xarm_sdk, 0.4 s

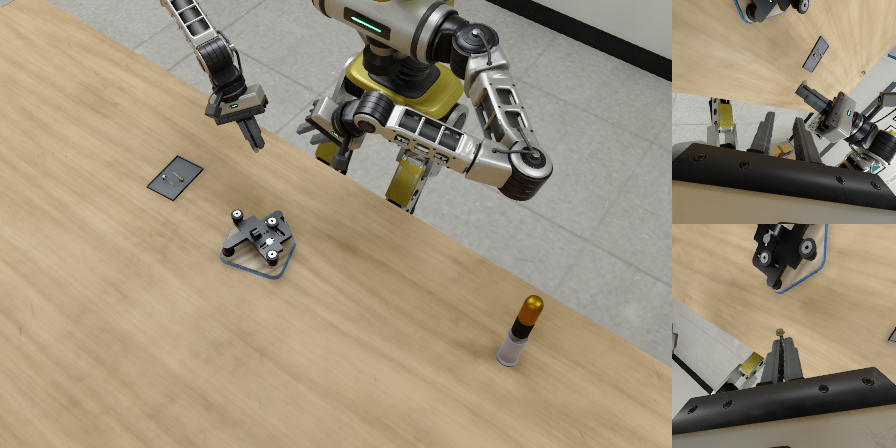R 380 -85 141, 1 46 -89, 55 -75 -38, 4. L 346 33 216, 1 -70 -71, 34 -67 66, 27. Base. Camera 1108 647 1228, -49 -34 -80, -60 80 2
right.set_servo_cartesian([379.8, -84.9, 140.9, -157.0, -14.7, 30.1])
right.set_gripper_position(30)
left.set_servo_cartesian([345.8, 32.6, 216.2, 136.9, 13.5, 14.7])
left.set_gripper_position(205)
base.move(0.0, 0.0, 0.0)

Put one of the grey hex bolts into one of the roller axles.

right.set_servo_cartesian([354.2, -35.7, 168.8, -170.7, -34.8, 72.8])
right.set_gripper_position(1)
base.move(0.0, -0.1, 0.0)
